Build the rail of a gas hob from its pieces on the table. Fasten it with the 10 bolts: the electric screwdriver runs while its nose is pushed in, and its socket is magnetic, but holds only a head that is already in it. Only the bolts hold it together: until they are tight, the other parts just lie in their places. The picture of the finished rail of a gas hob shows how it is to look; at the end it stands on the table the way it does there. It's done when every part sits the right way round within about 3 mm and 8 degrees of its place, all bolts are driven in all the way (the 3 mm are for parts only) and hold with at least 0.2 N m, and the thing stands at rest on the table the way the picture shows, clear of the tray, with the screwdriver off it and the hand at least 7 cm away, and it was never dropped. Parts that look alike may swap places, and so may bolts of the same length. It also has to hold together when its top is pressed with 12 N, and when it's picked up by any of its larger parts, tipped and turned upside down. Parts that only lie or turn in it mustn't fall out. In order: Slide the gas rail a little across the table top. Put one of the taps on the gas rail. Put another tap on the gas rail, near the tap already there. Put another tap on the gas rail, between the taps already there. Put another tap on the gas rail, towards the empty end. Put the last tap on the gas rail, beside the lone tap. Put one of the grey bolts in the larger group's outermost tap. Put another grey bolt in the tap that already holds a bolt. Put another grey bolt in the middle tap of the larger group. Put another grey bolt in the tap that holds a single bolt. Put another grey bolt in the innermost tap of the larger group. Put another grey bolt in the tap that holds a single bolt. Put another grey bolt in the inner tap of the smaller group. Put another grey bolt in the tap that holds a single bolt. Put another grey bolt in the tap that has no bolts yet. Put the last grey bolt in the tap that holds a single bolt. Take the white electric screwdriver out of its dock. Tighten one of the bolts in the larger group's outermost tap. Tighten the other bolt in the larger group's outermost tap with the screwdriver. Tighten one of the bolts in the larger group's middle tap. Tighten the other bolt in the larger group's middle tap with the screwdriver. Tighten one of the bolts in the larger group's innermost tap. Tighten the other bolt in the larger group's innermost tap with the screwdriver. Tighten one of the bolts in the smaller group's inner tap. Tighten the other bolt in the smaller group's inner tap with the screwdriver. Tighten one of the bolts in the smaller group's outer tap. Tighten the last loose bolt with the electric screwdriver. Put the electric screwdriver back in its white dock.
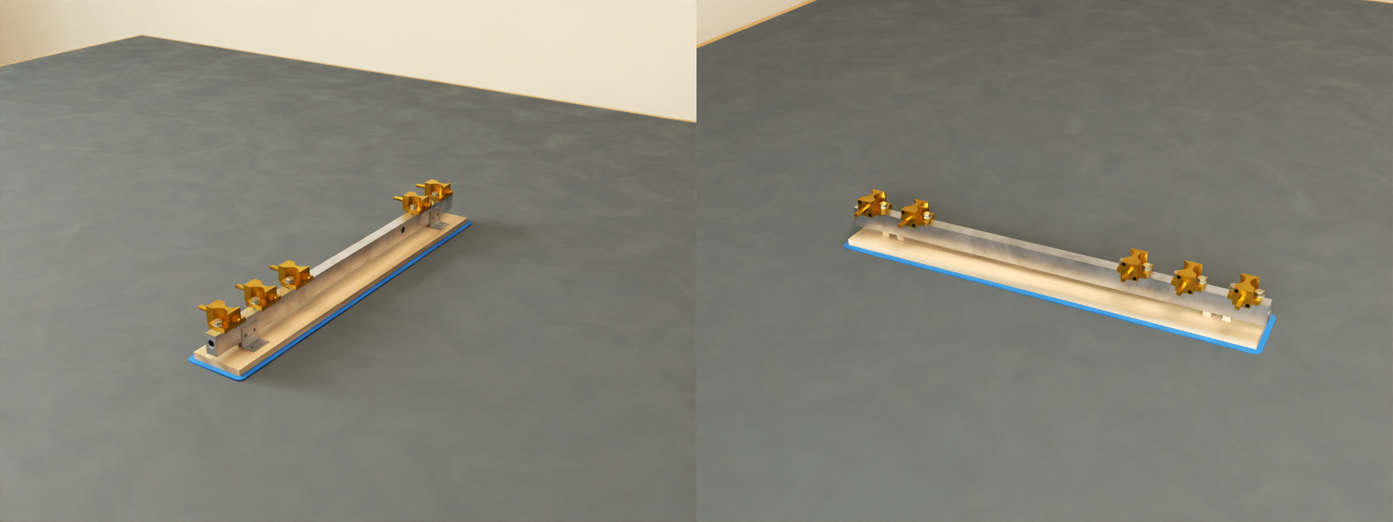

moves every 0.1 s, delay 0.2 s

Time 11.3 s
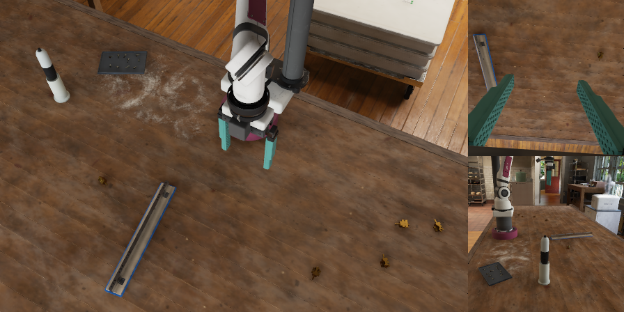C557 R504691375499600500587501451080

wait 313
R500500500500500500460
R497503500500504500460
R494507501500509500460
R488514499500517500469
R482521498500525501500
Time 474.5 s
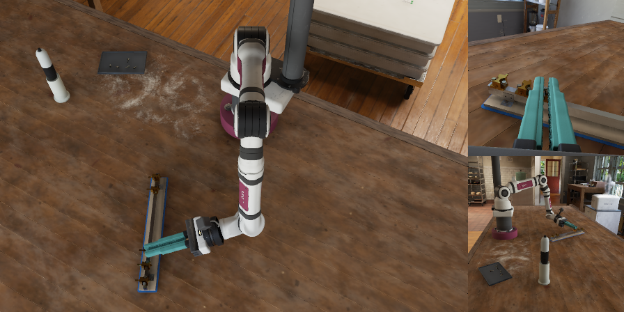C557 R445762354404519478478498597005

R500494501498500501500
R500494501
R501495500
R500497500499500501500
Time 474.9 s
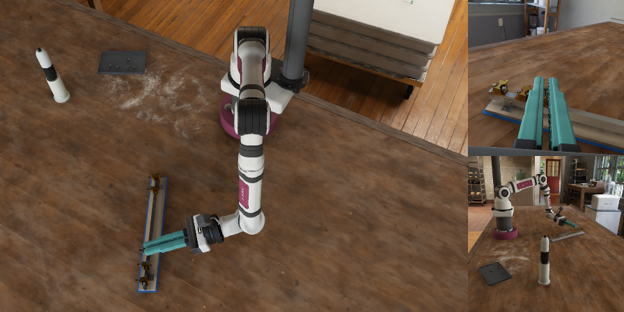C557 R445759355404518478477500597005

hold
hold
R500500499
hold
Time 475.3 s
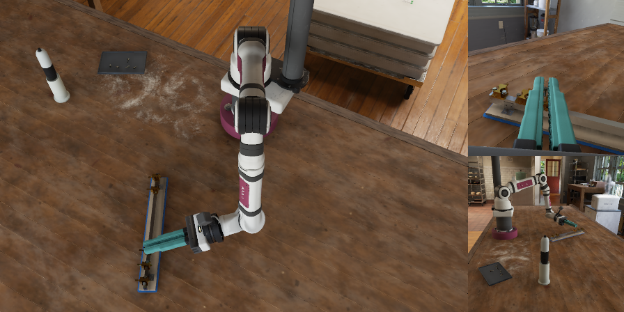C557 R445758355404517478477500597005

hold
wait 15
R501499497
R502497493
R502497489
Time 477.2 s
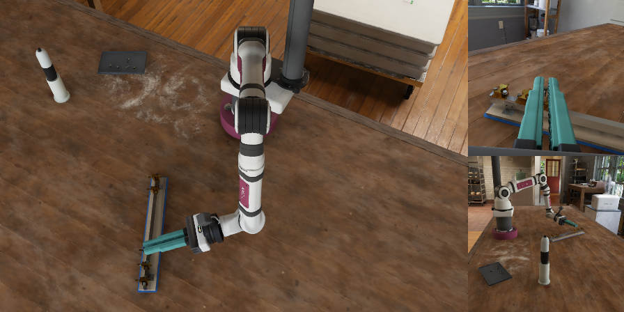C557 R445758354404517478477500597005

R503498486
R503499486
R503500487
R502502492
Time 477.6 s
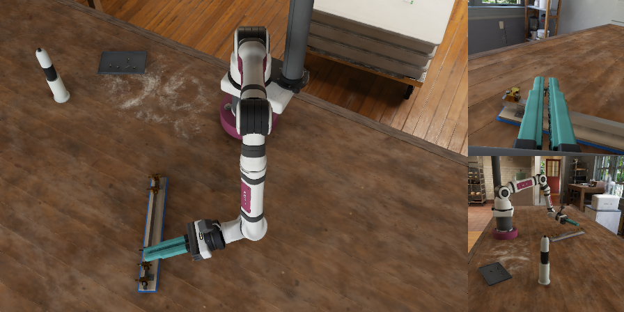C557 R446757349404517478478500598005

R501503498
hold
hold
hold
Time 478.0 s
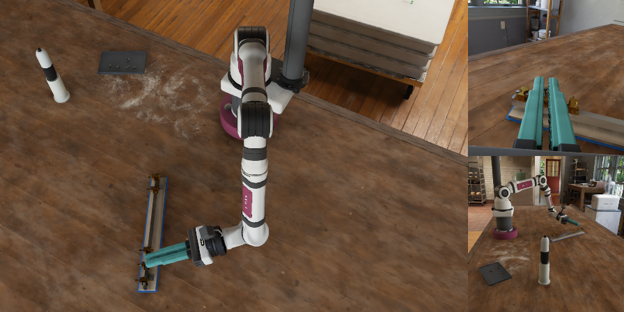C557 R447758347404517478477500597005

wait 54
R499500502
R498501505
R498501511
R498501516500501500500
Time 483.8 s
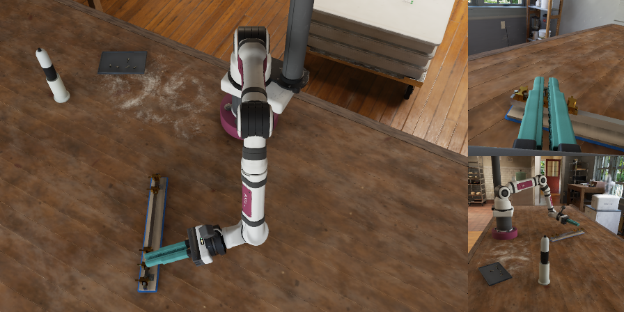C557 R447758348404517478477500597005

R498502515
R498504511
R499505506
R500506503
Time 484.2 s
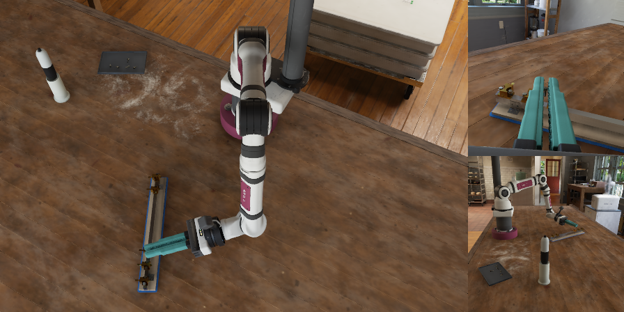C557 R446759354404517478478500598005

R501505501
hold
R500501500500500499500
hold
